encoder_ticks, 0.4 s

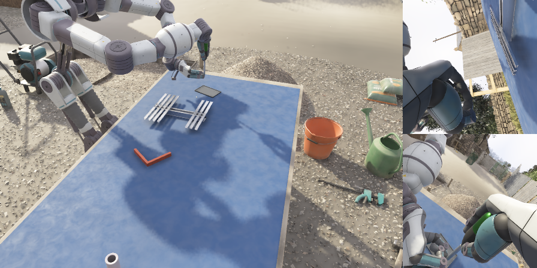R joints 100 18 -77 80 107 -57 -44, 738 188 291, 1 20 -98, -10 98 20, 21, tips 21 36 154, 34 77 155, 9 78 154. L joints 87 56 -106 114 -54 -53 55, 743 191 163, 95 26 -18, -30 91 -28, 0, tips 25 -50 133, 28 -65 135, 9 -55 84. Torso joints 489. Base. Camera 1231 -1426 968, -24 77 -59, 95 31 2
3183,2256,1167,2953,3266,1396,1544,21,21,36,154,34,77,155,9,78,154,3040,2688,836,3344,1429,1443,2668,0,25,-50,133,28,-65,135,9,-55,84,489,0,0,2048

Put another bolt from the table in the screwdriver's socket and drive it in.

3208,2295,1115,3048,3120,1513,1809,6,23,62,146,32,64,151,9,65,148,3040,2688,836,3344,1430,1443,2668,0,25,-52,132,28,-61,133,9,-54,84,489,0,0,2048
